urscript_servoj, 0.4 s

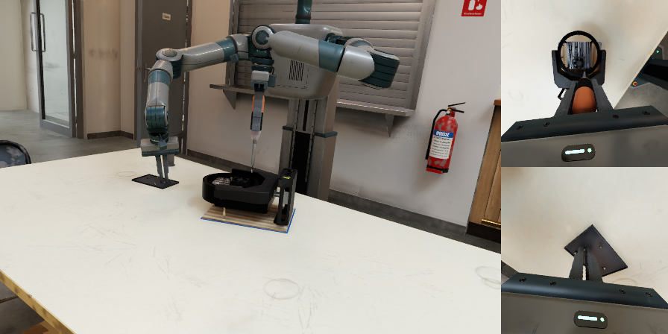R joints 78 17 -114 63 -82 79 -4, 626 -182 19, -30 -16 -94, 74 -66 -12, 6. L joints 80 39 -74 105 -96 101 7, 599 199 279, 0 -1 -100, -84 -54 0, 35. Torso joints 779. Base. Camera 1597 917 475, -78 -57 -26, -60 79 8
servoj([1.3577, 0.2975, -1.9902, 1.0934, -1.4251, 1.3722, -0.0716]) # right
rq_move(242) # right
servoj([1.3925, 0.6796, -1.2991, 1.8336, -1.6743, 1.7553, 0.1289]) # left
rq_move(185) # left
set_torso([0.779])
set_base([0.000, 0.000, 0.0000])

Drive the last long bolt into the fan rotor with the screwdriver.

servoj([1.3568, 0.2951, -1.9900, 1.0862, -1.4233, 1.3747, -0.0765]) # right
rq_move(248) # right
servoj([1.3940, 0.6791, -1.2982, 1.8330, -1.6727, 1.7568, 0.1289]) # left
rq_move(204) # left
set_base([0.000, 0.000, -0.0002])
